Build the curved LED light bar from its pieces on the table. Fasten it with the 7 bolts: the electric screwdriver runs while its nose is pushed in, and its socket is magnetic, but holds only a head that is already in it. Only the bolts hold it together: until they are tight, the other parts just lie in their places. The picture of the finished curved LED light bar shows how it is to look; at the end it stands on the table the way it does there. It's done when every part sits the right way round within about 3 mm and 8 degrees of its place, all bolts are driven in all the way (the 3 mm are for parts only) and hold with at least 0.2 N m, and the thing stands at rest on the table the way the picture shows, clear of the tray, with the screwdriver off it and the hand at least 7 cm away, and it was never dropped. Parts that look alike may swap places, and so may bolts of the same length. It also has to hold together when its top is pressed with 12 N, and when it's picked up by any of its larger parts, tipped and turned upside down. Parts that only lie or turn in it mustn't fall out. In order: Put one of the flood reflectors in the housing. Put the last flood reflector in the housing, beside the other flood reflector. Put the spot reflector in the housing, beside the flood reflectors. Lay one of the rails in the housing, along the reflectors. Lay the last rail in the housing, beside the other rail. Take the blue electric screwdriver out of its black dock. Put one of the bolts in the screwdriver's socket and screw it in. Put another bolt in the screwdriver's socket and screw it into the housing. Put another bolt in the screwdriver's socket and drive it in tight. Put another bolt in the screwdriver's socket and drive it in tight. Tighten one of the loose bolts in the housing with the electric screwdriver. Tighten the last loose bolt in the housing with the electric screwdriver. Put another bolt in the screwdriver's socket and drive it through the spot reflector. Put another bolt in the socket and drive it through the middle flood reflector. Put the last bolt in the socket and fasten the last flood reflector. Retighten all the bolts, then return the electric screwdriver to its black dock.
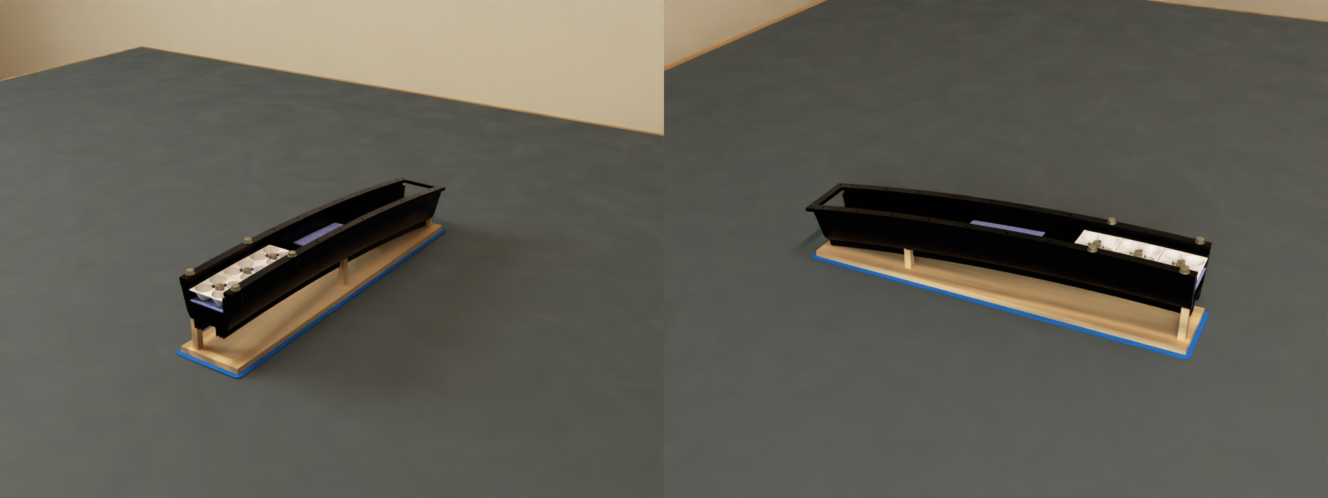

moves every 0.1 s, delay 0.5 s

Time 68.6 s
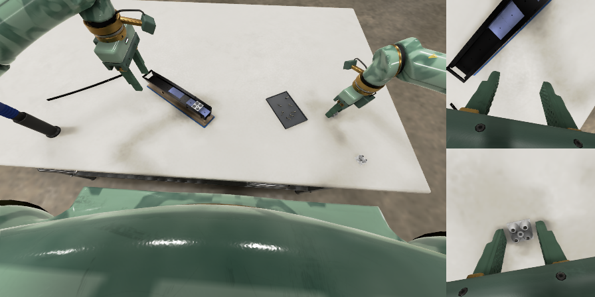C570 R605623332499600500587500549041e627543267 L440589335499600501494501400056e385547289

R500500500500500500495
hold
hold
hold
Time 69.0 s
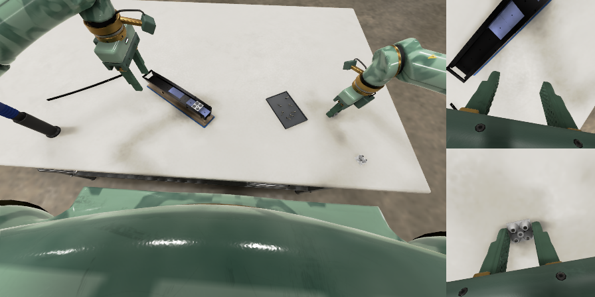C570 R605623332499600500587500549032e627543267 L440589335499600501494500400056e385547289

R500500500500500500495
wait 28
L502499499500500499500
R500497499 L508499498500498496500
R500494499 L516498496499495492503
R498488499500501501500 L528496493498492484500
R495484499500502503500 L539494489496489477494
R485479497500506508500 L550492486494486471500
